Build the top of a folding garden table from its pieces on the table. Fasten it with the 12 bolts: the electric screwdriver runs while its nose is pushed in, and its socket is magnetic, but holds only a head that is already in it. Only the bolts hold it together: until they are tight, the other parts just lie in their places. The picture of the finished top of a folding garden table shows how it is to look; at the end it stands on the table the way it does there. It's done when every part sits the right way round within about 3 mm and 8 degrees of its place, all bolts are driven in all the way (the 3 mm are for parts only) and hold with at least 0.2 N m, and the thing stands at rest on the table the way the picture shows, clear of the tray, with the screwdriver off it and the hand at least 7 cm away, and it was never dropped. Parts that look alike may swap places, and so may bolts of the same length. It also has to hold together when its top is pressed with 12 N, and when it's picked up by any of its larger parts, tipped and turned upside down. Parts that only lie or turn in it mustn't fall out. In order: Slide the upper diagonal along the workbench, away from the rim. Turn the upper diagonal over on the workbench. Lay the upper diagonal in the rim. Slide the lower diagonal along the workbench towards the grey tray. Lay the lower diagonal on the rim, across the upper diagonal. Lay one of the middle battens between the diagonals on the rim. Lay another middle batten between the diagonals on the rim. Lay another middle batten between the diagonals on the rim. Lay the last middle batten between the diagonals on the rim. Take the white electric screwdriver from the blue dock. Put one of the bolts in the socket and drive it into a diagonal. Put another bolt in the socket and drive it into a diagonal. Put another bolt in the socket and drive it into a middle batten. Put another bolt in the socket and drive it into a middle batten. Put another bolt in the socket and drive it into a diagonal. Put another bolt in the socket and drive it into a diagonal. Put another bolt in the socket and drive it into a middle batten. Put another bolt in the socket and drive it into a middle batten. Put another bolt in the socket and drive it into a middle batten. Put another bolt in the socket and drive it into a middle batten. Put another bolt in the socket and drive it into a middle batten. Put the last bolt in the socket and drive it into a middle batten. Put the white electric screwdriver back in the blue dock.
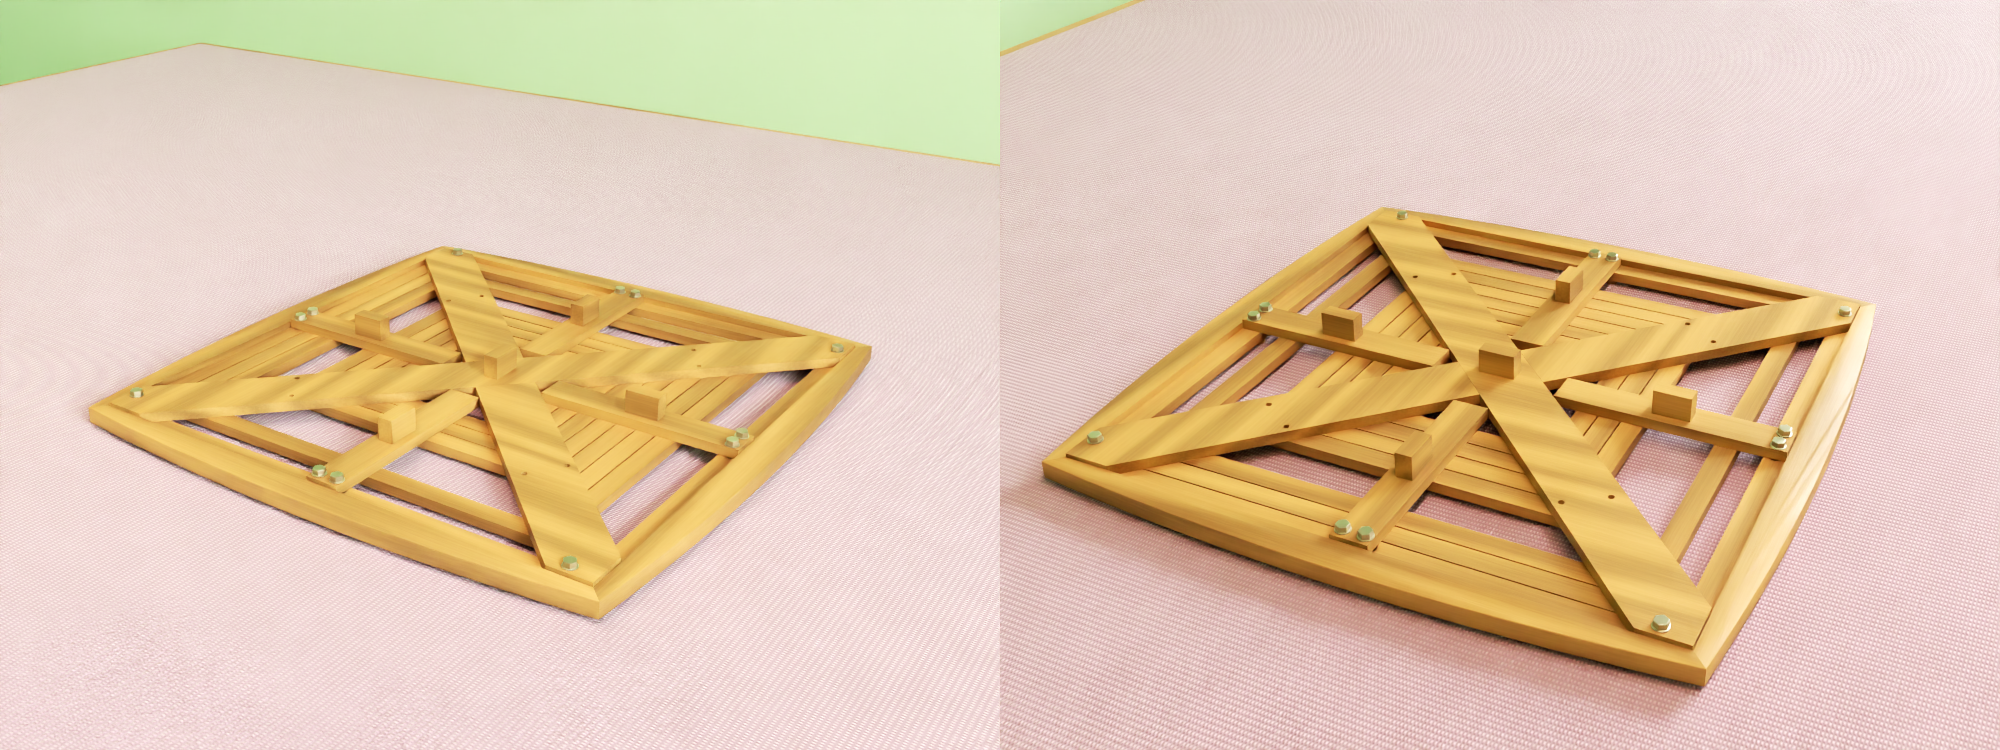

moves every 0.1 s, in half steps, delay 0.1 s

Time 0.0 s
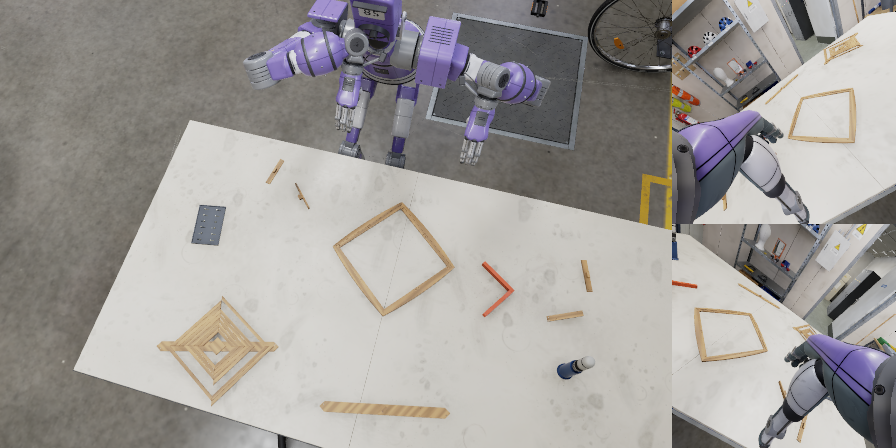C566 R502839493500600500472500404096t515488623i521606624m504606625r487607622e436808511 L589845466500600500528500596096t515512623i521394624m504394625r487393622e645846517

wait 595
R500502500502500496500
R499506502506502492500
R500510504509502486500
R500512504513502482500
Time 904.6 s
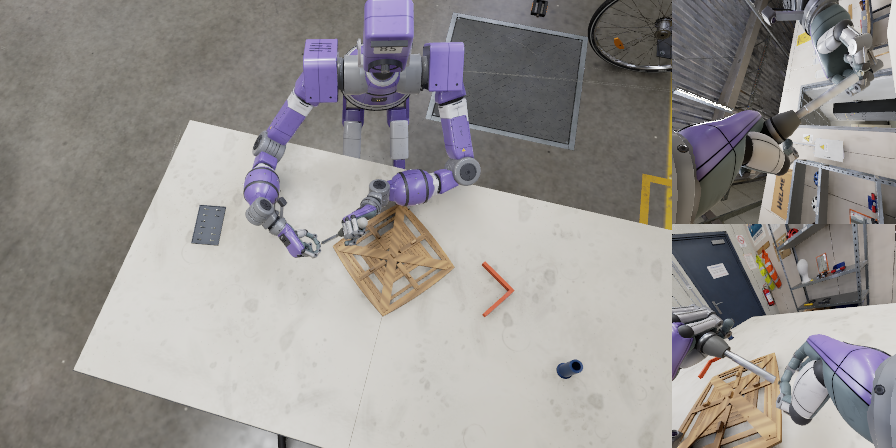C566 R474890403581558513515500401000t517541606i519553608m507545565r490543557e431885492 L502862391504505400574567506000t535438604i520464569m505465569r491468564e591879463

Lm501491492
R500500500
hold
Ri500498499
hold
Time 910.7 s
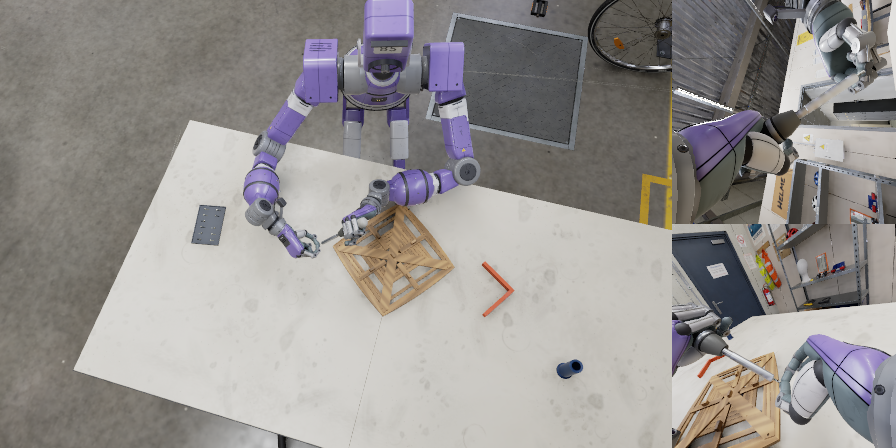C566 R474890403581558513515500401000t518541606i519551607m507545565r490543557e431885492 L502862391504505400574567506000t535438604i520464569m505465569r491468564e591879463

hold
hold
hold
hold
hold
Lr500492488
hold
Lm501491491
hold
hold
hold
Lm500491491
Li501489488
hold
Lm499491491
hold
Lr499492489
Lm500491492
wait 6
Li501489489
hold
hold
hold
hold
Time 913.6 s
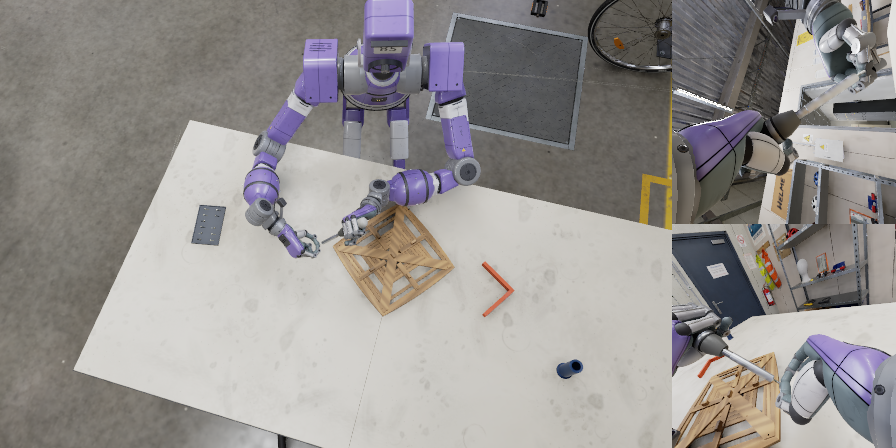C566 R474890403581558513515500401000t518541606i519551607m507545565r490543557e431885492 L502862391504505400574567506000t535438604i519464569m505465569r491468564e591879463

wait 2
Rt500502499i500499500m500499501r500499502 L506494501501500498500t500497498
Rt500499500i500503500m500498504r500498505 L512488503503500495500
R496504503t500496501i499506501m500500503r500499505 L506492505503500484500
R491510505t500495501i499506501m499500507r500499506 L494504508506502474500
R486512520497496505500r500499505 L482512509507502466500
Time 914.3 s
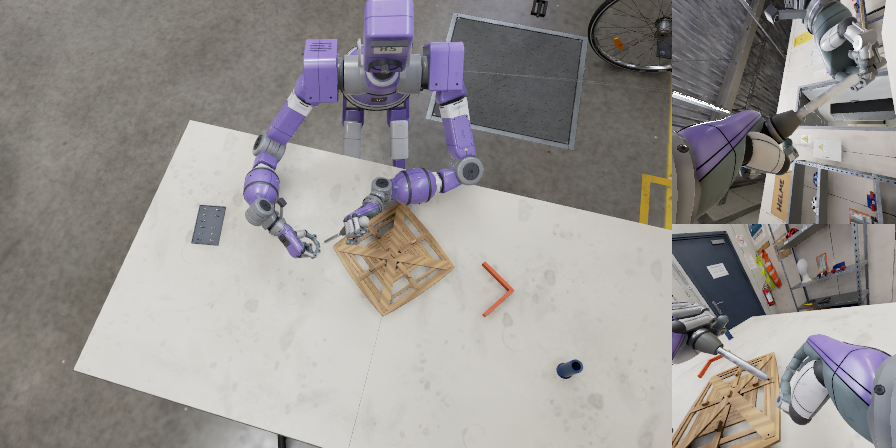C566 R474891404581558513515500401000t518539606i519555607m507544569r490541562e430885493 L503861392504506400579560507000t535437603i520464569m505465569r491468563e594876461

R486510538497494512500m500500505r500499503 L479514508506502463500
R488510554497492516500t500499500m500500502 L479514508506502463500m500490492e495462473
R490510559497492516500 L480514508508502464500
R490510562495490515500 L480514508508502464500
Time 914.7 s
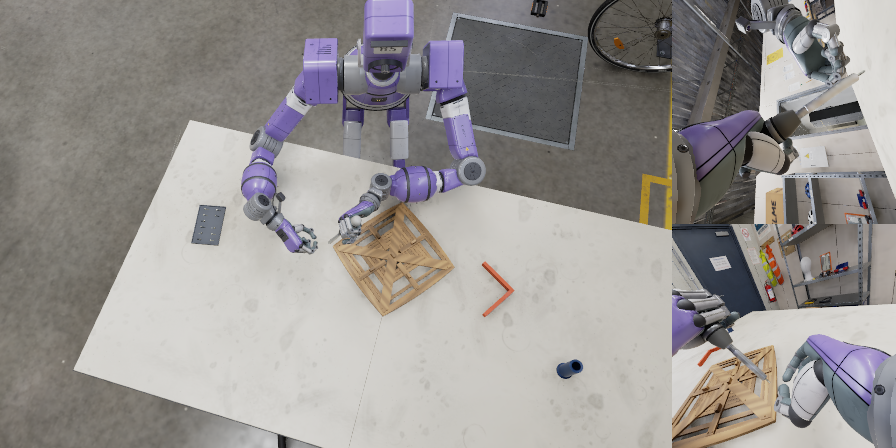C566 R471893412575565514520499402000t518536607i518558608m506543574r490540566e426885501 L499865393505508400593537508000t535437603i520464569m506465569r491468563e593869456

R490510559495490515500 L480516508506502465500
R487512560496490518500 L480516508506502465500i502490488
R485512559497490516500 L480516508506502463500e479458474
R485512559497490516500 L481514507506500465500r499492489
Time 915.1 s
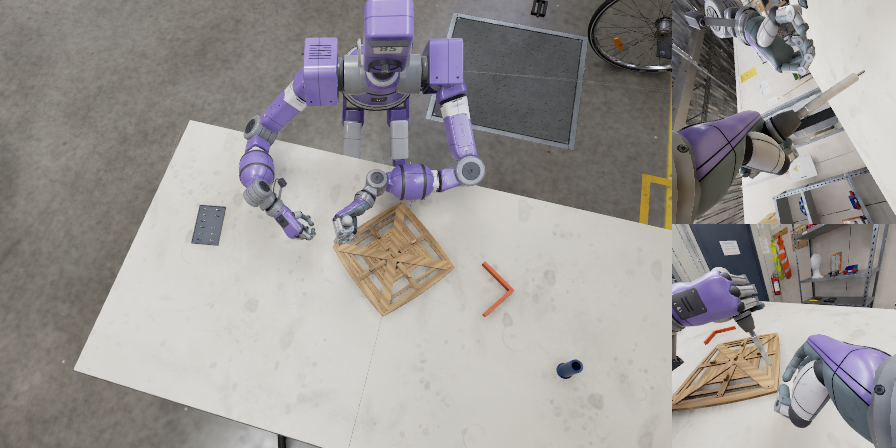C566 R468896425565574516526498403000t518536607i518558608m506543574r490540566e421883512 L495868395506510401599512507000t535437603i520464569m506465569r491468563e590862452

R485512555497492516500 L482514505506500469500
R488512548498492514500 L488520503506500478500
R491508538498494510500 L492526503503502488500
R495504524499496506500 L497524501
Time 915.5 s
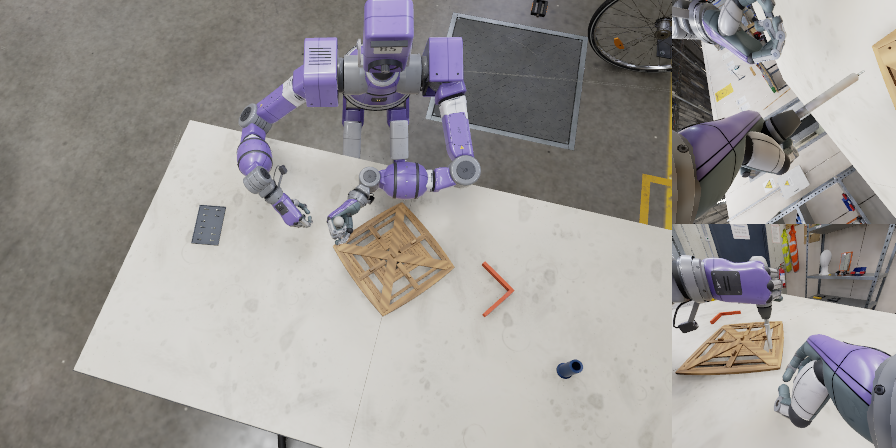C566 R465898434557580518531499405000t518536607i518558608m506543574r490540566e418881519 L492871396508511401599493507000t536437603i520464569m506465569r491468563e586858449

L499510502503500499500i501490488
R499500502
hold
hold
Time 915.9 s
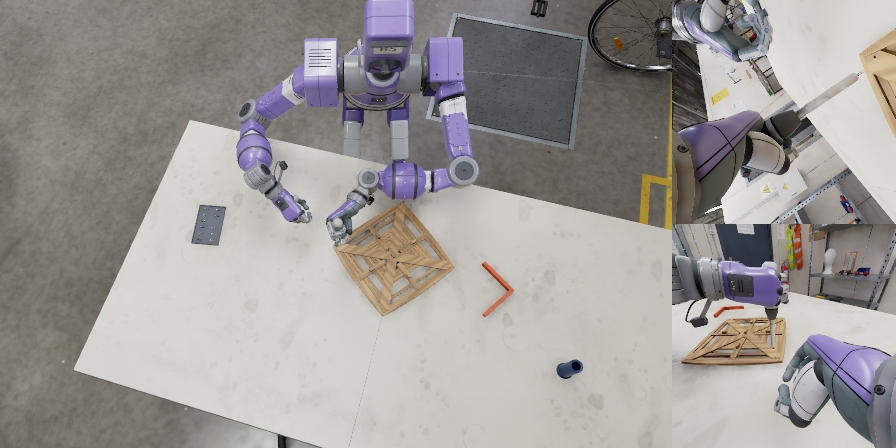C566 R465899438555582518532499405000t518536607i518558608m506543574r490540566e417880522 L492874396508511401599491507000t536437603i520464569m506465569r491468563e586859450

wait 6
Lm499491492
hold
hold
hold
hold
hold
Lm500491492
hold
hold
hold
hold
hold
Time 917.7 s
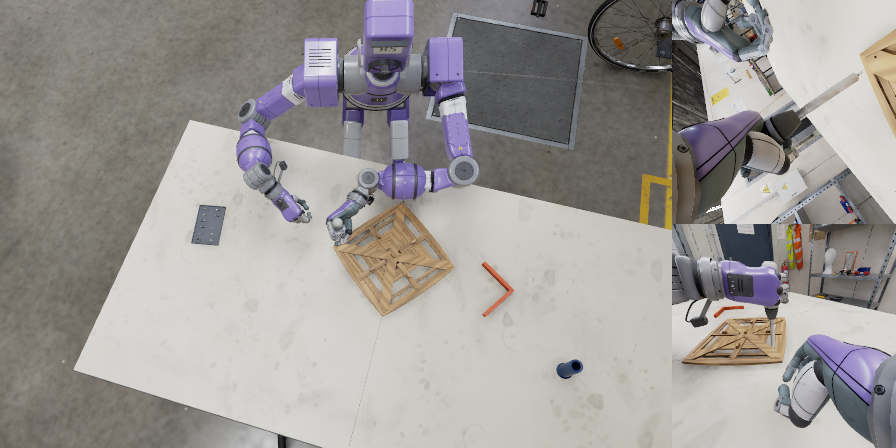C566 R464899438555582518532500405000t518536607i518558608m506543574r490540566e417880521 L492874396508511401599491507000t536437603i520464569m505465569r491468563e586859450

hold
hold
hold
Lm500491492
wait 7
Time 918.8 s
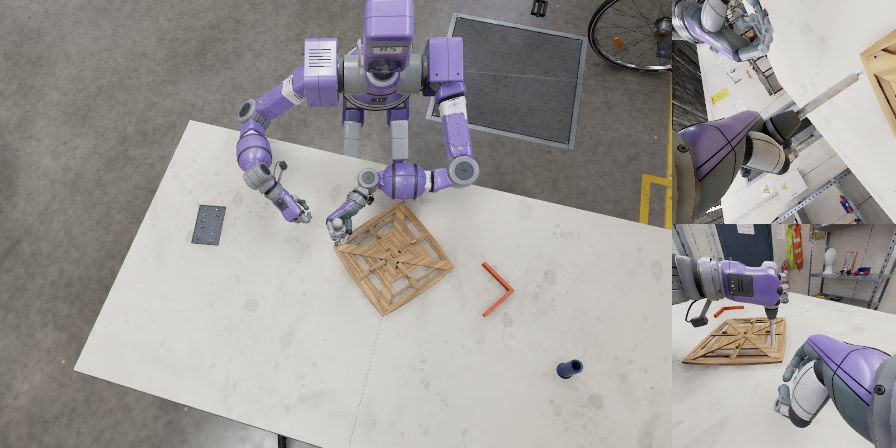C566 R464899438555582518532500405000t518536607i518558608m506543574r490540566e417880521 L492874396508511401599491507000t536437603i520464569m505465569r491468563e586859450

hold
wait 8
Lr500491489
hold
hold
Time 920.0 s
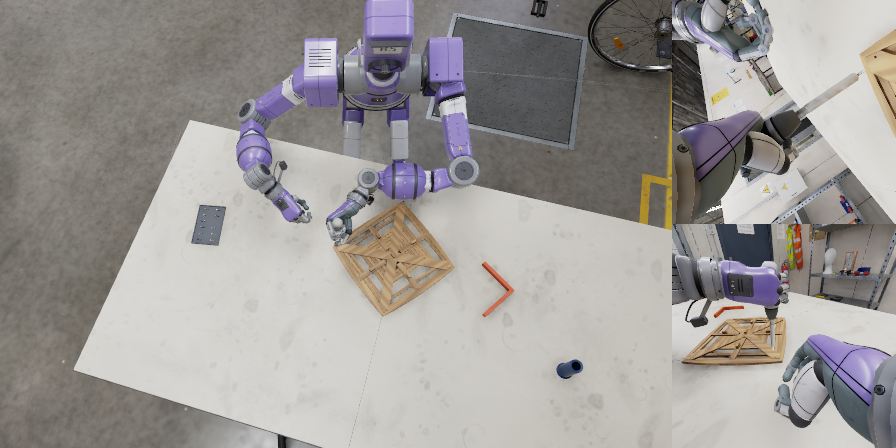C566 R464899438555582518532500405000t518536607i518558608m506543574r490540566e417880521 L492874396508511401599491507000t536437603i520464569m505465569r491468563e586859450

hold
hold
hold
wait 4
Li501490487r499492489
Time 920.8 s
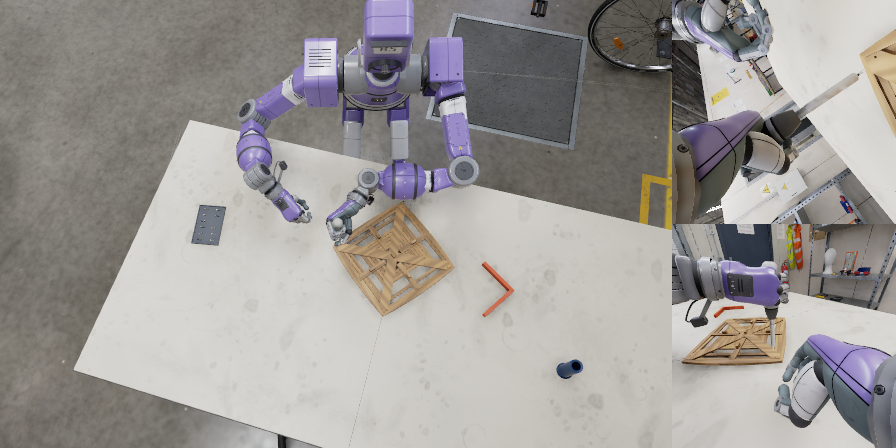C566 R464899438555582518532500405000t518536607i518558608m506543574r490540566e417880521 L492874396508511401599491507000t536437603i520464569m505465569r491468563e586859450

hold
hold
Lm501491492
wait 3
L500500500i501490488m500490492
L501508507496500503500e501508503
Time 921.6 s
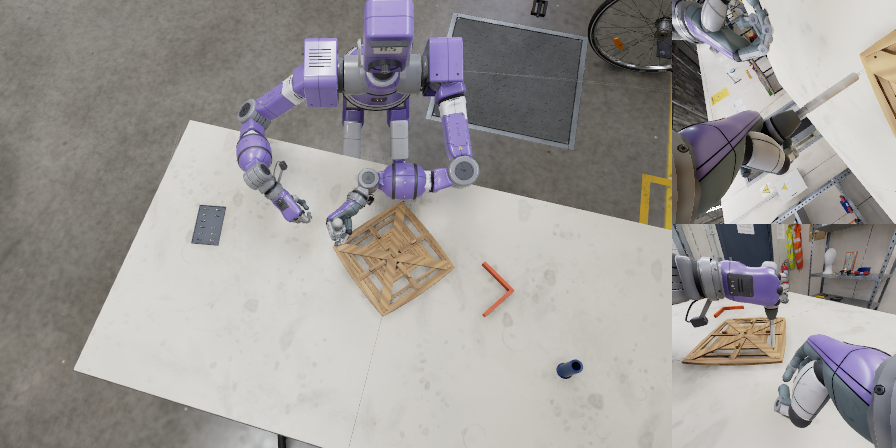C566 R464899438555582518532500405000t518536607i518558608m506543574r490540566e417880521 L492874396508511401599491507000t536437603i520464569m506465569r491468563e586859450

L499516515492500507500
L499522515494500508500m499491492
L501522507
L502514501
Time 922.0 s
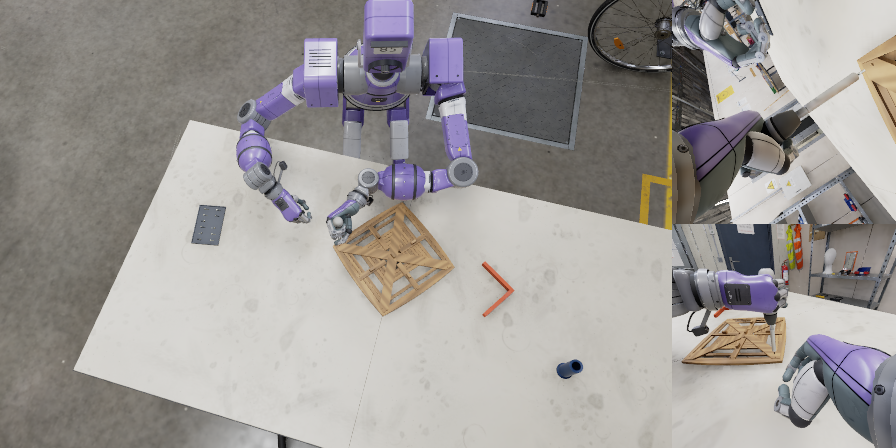C566 R464899438555582518532500405000t518536607i518558608m506543574r490540566e417880521 L492878398507508401600495507000t536437603i520464569m506465569r491468563e586864452

L500506500500500500500
hold
hold
hold
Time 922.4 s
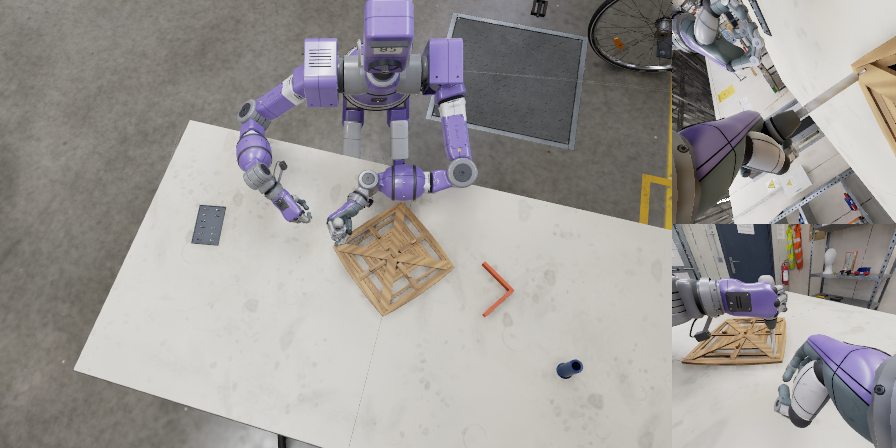C566 R464899438555582518532500405000t518536607i518558608m506543574r490540566e417880521 L492879398507507401600495507000t536437603i520464569m505465569r491468564e586865452

hold
hold
hold
hold
Lr499491490
hold
hold
hold
Lr499492489
hold
Li502490488
hold
hold
hold
hold
hold
Li501490488
hold
hold
hold
Lm500490493
hold
hold
hold
Lm500491492
hold
Lr499492488
hold
hold
hold
Lr500492489
hold
hold
hold
hold
hold
hold
hold
hold
Lr499492489
Lm500491492
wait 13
Lm499491492
hold
hold
L498500499
L498504499
L500508500
L501508503
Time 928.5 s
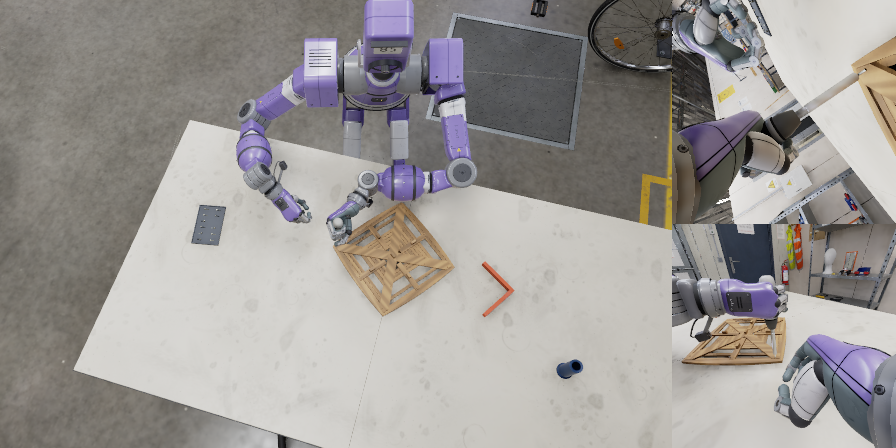C566 R464899438555582518532500405000t518536607i518558608m506543574r490540566e417880521 L492880398508507401600495507000t536437603i520464569m505465569r491468563e586865452

L502506501m500491492
L500504500
L500506500
hold
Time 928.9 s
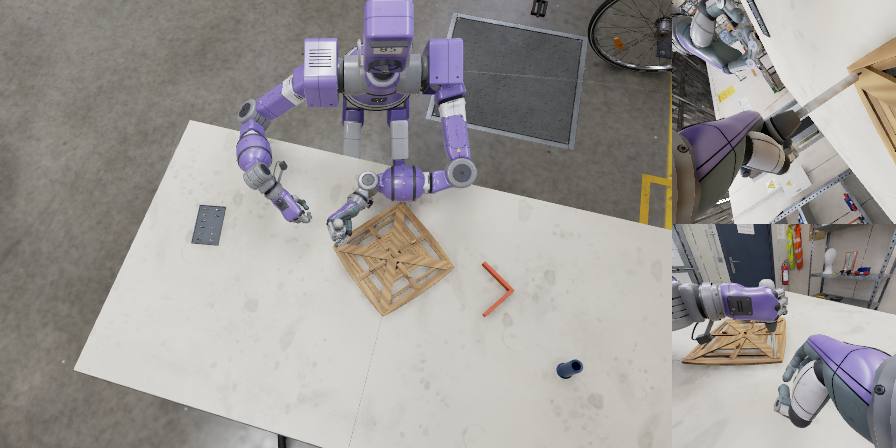C566 R464899438555582518532500405000t518536607i518558608m506543574r490540566e417880521 L492881398507507401600495507000t536437603i520464569m505465569r491468563e586866453

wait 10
Lm500491492
hold
hold
hold
hold
hold
hold
Li501490489
hold
hold
hold
hold
hold
hold
Lm501490492
hold
hold
Li501490488
Lm500491492
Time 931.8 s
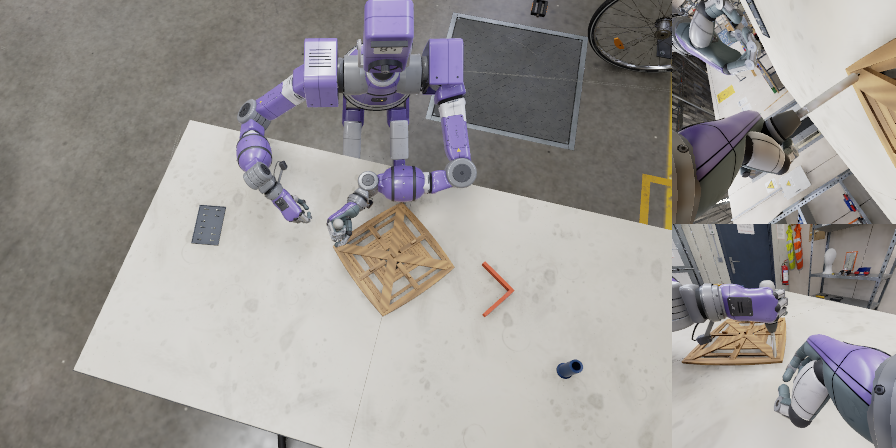C566 R465899438555582518532499405000t518536607i518558608m506543574r490540566e417880521 L492882398507507401600495507000t536437603i520464569m505465569r491468563e586866453

hold
hold
Lm499491492
hold
hold
hold
hold
Li502490488
hold
hold
hold
hold
hold
Li501490488
hold
hold
Lm500491492
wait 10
L500504500
hold
L500506500
L500506500m501491492
L500508500
hold
hold
L498506499
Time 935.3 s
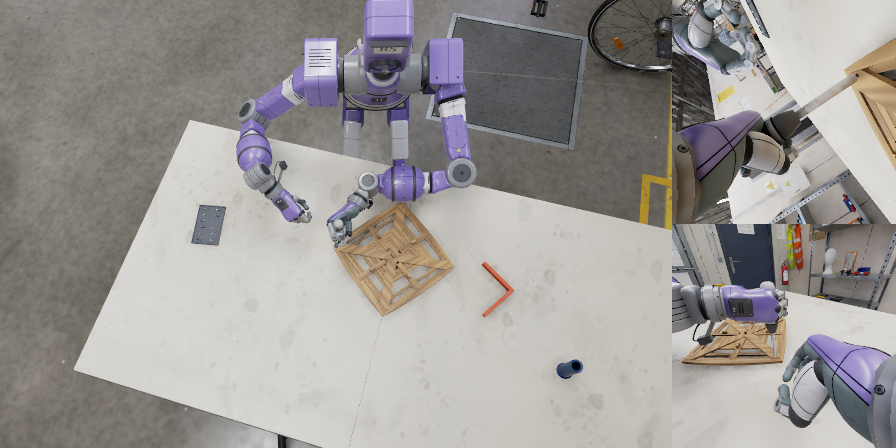C566 R465899438555582518532499405000t518536607i518558608m506543574r490540566e417880521 L492882398507508401600495507000t536437603i520464569m506465569r491468563e586866453

Lm500491492
hold
L499506502
hold
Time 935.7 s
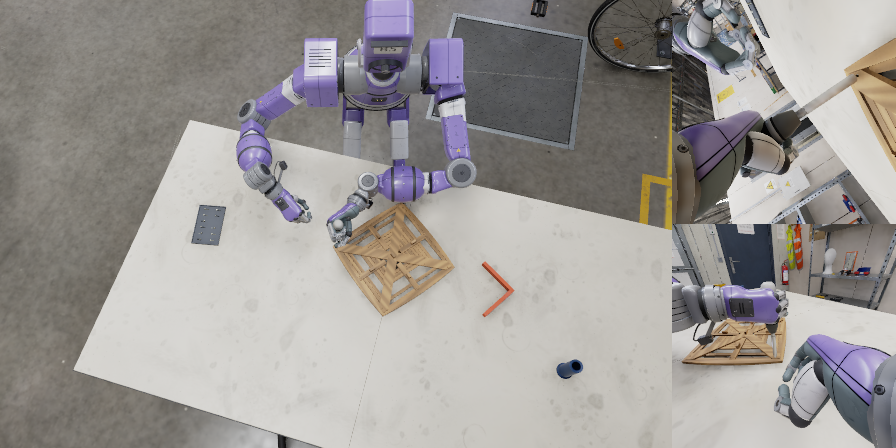C566 R465899438555582518532499405000t518536607i518558608m506543574r490540566e417880521 L492882398507508401600495507000t536437603i520464569m506465569r491468563e586866453

Lm499491492
L500508500
hold
hold
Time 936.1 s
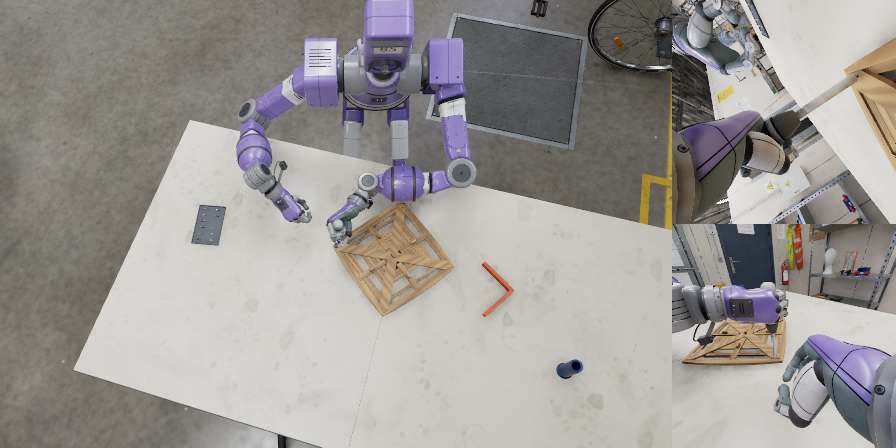C566 R465899438555582518532499405000t518536607i518558608m506543574r490540566e417880521 L492882398507508401600495507000t536437603i520464569m505465569r491468563e586866453

hold
hold
hold
L499508502
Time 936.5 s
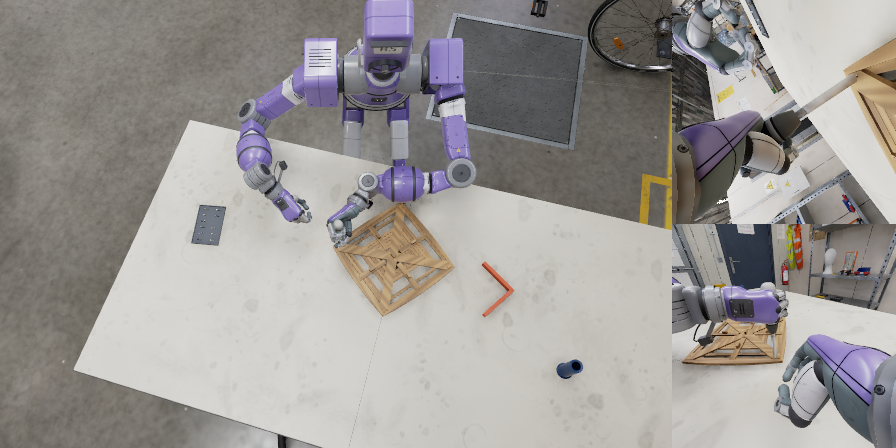C566 R465899438555582518532499405000t518536607i518558608m506543574r490540566e417880521 L492882398507508401600495507000t536437603i520464569m505465569r491468563e586866453

hold
hold
Lm500490492
hold
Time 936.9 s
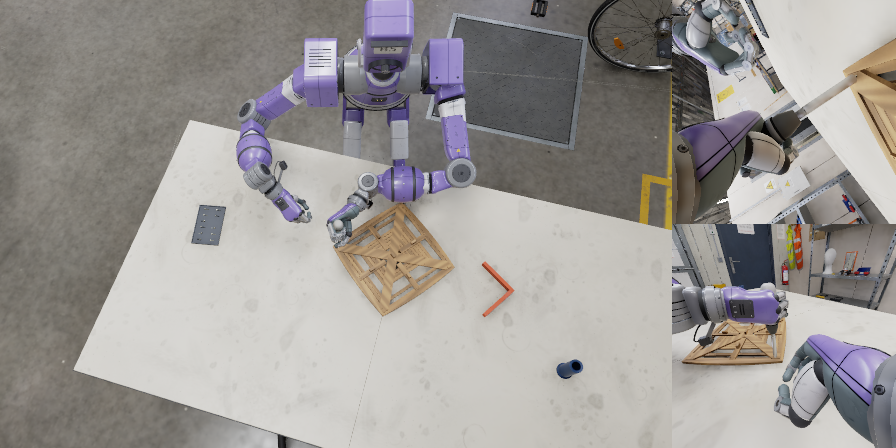C566 R465899438555582518532499405000t518536607i518558608m506543574r490540566e417880521 L492883398507508401600495507000t536437603i520464569m505465569r491468563e586866453

Le485636597
Lm501491492
hold
hold
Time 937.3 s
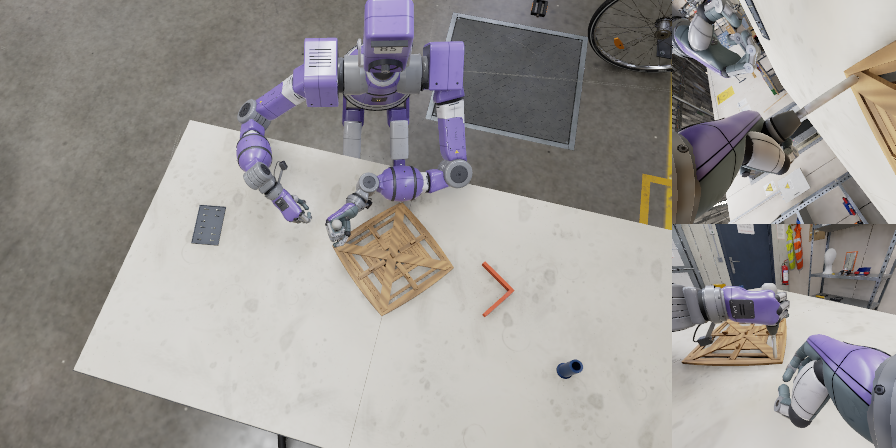C566 R465899438555582518532499405000t518536607i518558608m506543574r490540566e417880522 L491883398507509401600495507000t536437603i520464569m506465569r491468563e584883464

hold
hold
hold
L503508499m500491492
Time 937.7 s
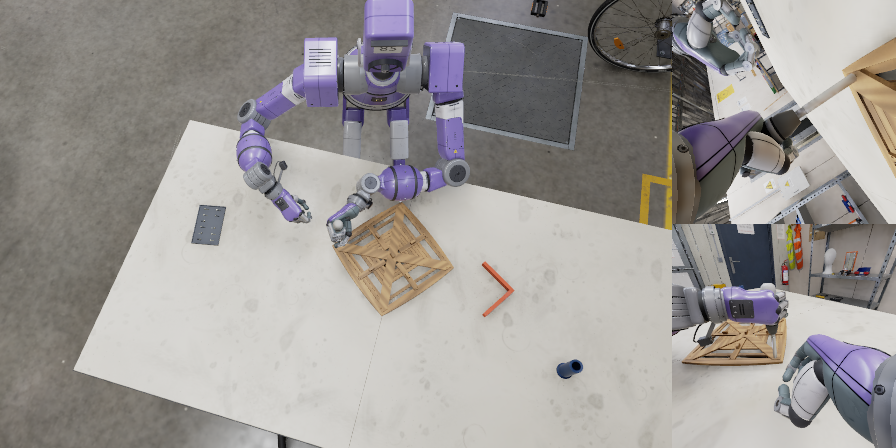C566 R465899438555582518532499405000t518536607i518558608m506543574r490540566e417880521 L492883398508508401600496507000t536437603i520464569m506465569r491468563e584883465

hold
hold
Lm499491492
hold
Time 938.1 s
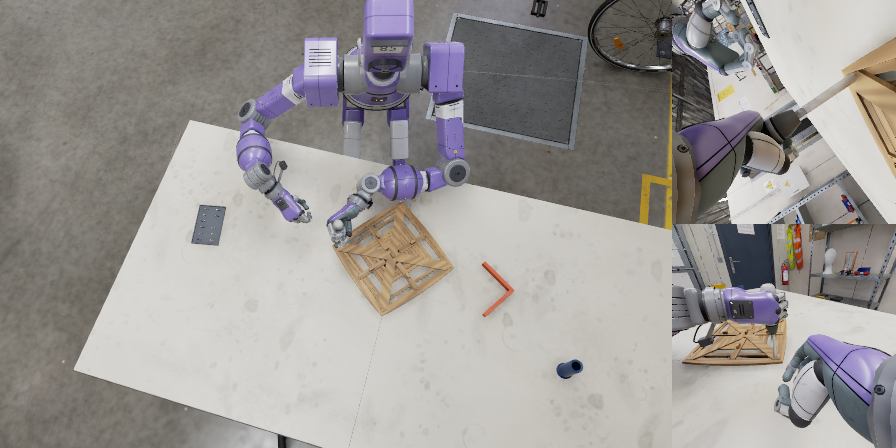C566 R465899438555582518532499405000t518536607i518558608m506543574r490540566e417880522 L492883398508509401600496507000t536437603i520464569m506465569r491468563e584883465

L500508500
hold
hold
hold
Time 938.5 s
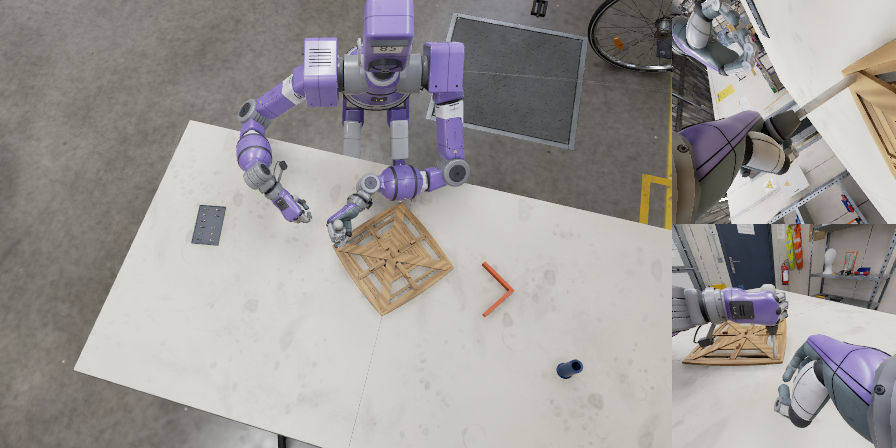C566 R465899438555582518532499405000t518536607i518558608m506543574r490540566e417880521 L492883398508509401600496507000t536437603i520464569m505465569r491468563e583883465

Lr500492490
hold
L501508498i502490488
hold
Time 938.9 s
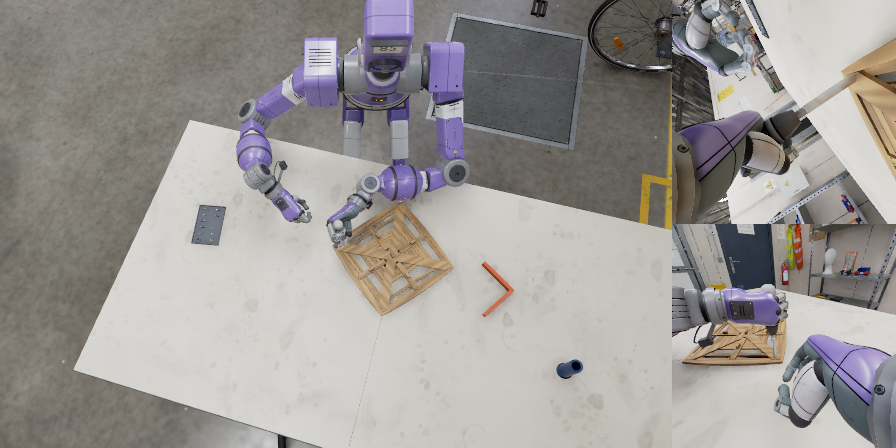C566 R465899438555582518532499405000t518536607i518558608m506543574r490540566e417880521 L492883398508508401600496507000t536437603i520464569m505465569r491468563e583883465

hold
Lm501491493
hold
hold
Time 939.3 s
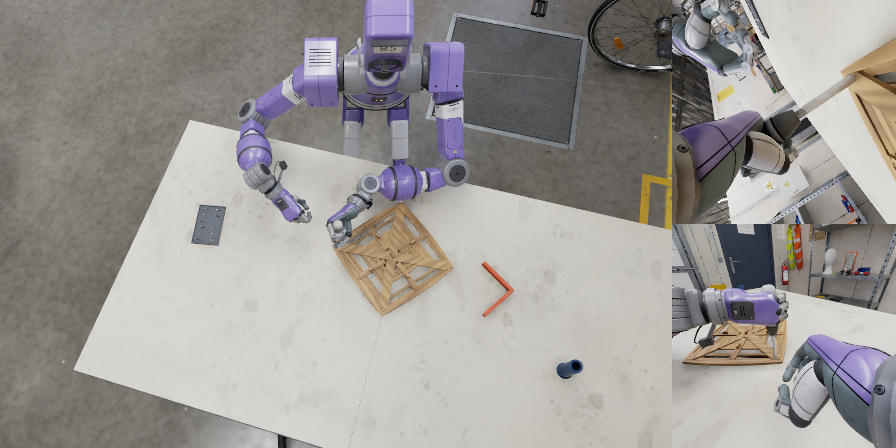C566 R465899438555582518532499405000t518536607i518558608m506543574r490540566e417880521 L491884398508509401600496507000t536437603i520464569m506465569r491467563e583883465

Li501490488
Lr499492489
L503508499
Lm499490493
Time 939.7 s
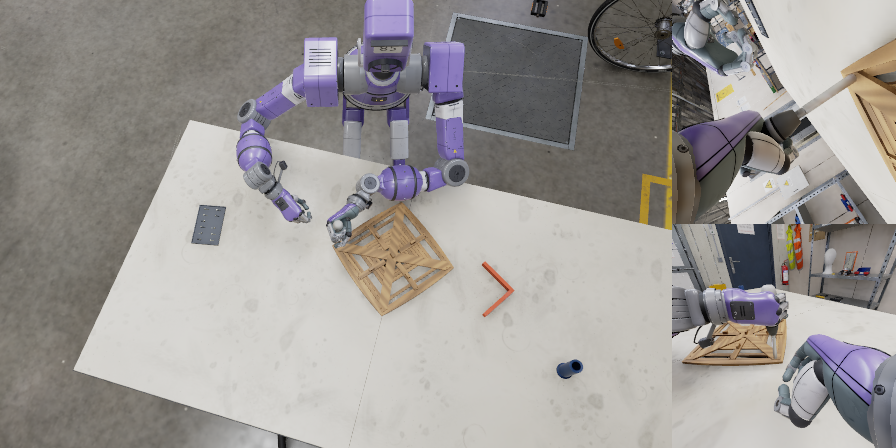C566 R464899438555582518532499405000t518536607i518558608m506543574r490540566e417880522 L492883398508509401600496508000t536437603i520464569m506465569r491468563e583884465

hold
hold
Lm500491492
hold
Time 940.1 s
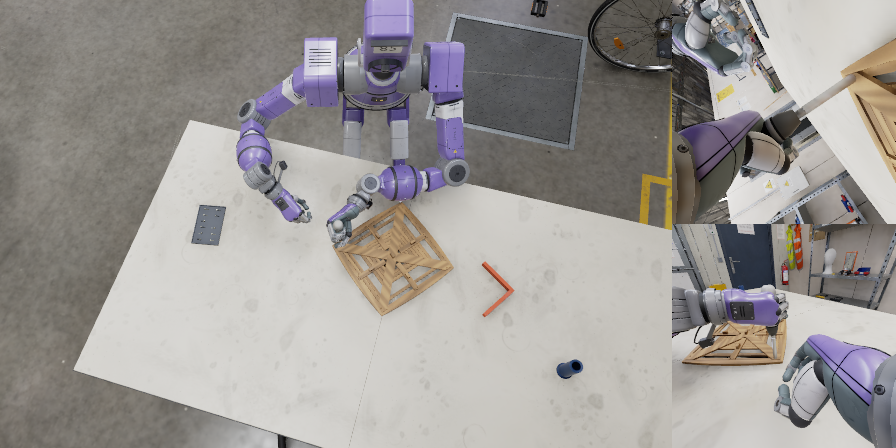C566 R464899438555582518532499405000t518536607i518558608m506543574r490540566e417880522 L492884398508509401600496507000t536437603i520464569m505465569r491468563e583884465

hold
Le457584590
hold
hold
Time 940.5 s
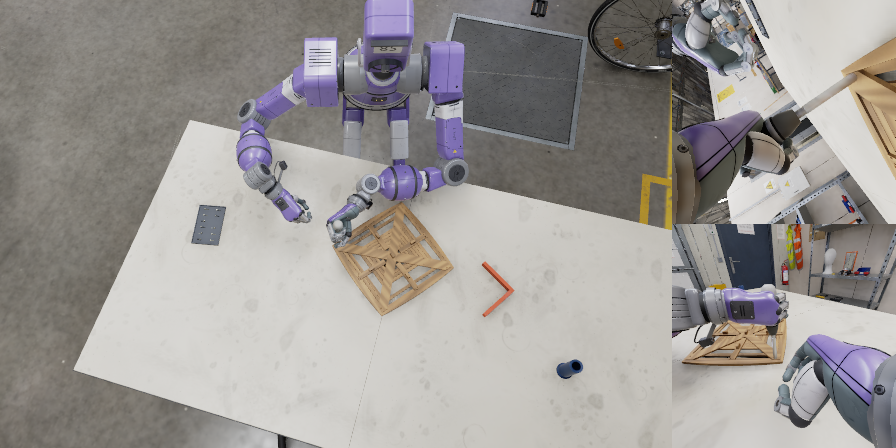C566 R465899438555582518532500405000t518536607i518558608m506543574r490540566e417880521 L491884398507510401600496507000t536437603i520464569m505465568r491468563e578894476

hold
hold
Lr500491490
hold
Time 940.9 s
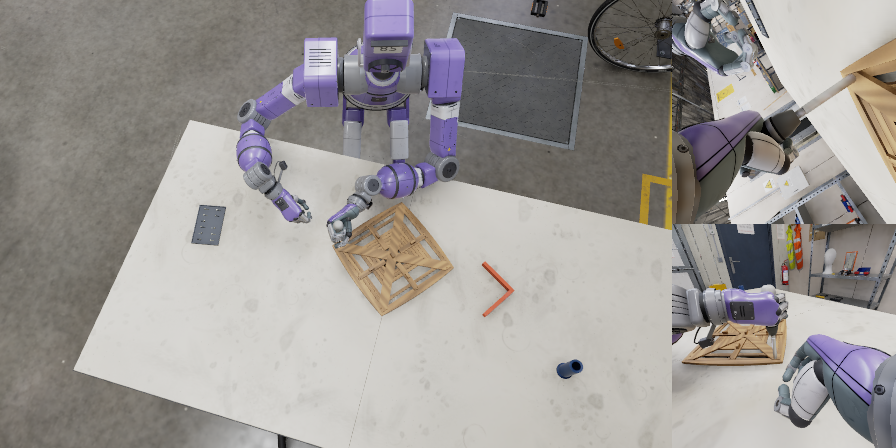C566 R465899438555582518532499405000t518536607i518558608m506543574r490540566e417880521 L492884398508509401600496507000t536437603i520464569m505465568r491468563e578894476

hold
hold
hold
hold
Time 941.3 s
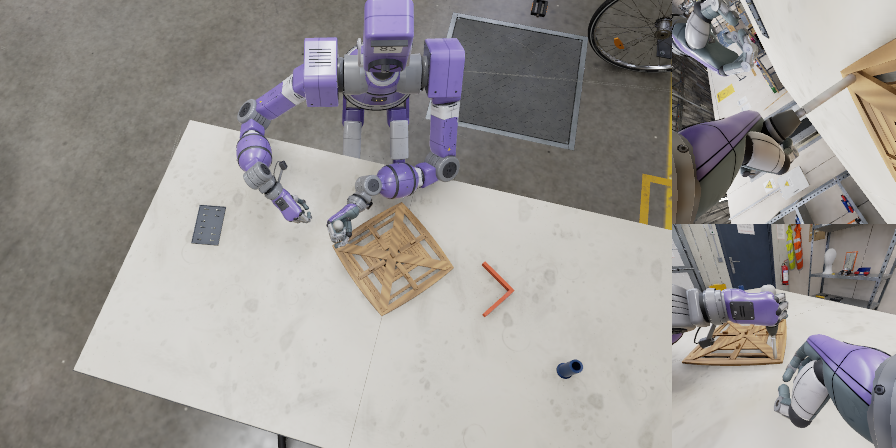C566 R465899438555582518532499405000t518536607i518558608m506543574r490540566e417880521 L492884398508509401600496507000t536437603i520464569m505465568r491467563e578894476

hold
Lr499492490
R487500500499502502500 L502502501
R469498501498506504500 L503496499i501490489
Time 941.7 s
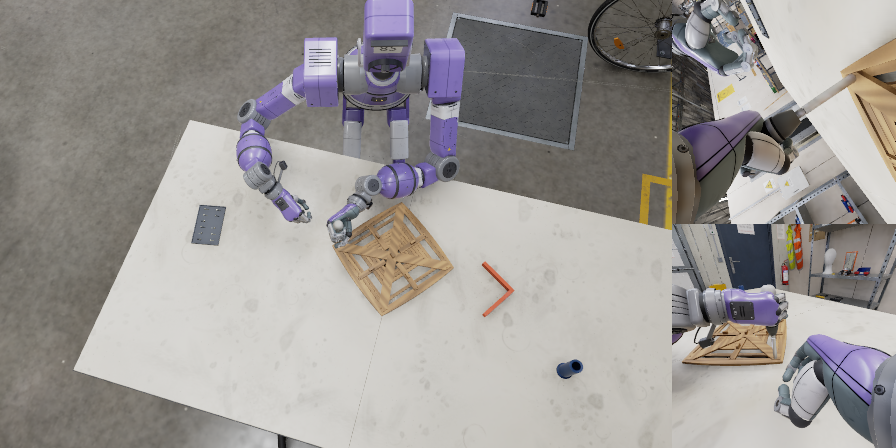C566 R464899438555582518532499405000t518536607i518558608m506543574r490540566e417880522 L492884398508509401600496507000t536437603i520464569m505465568r491468563e578894476

R441500498497514505500 L515498496499500511500
R415504497496520509500 L534504494501500525500
R401508499494524513500 L544508492506500534500
R394510498496526513500 L545512490506500538500
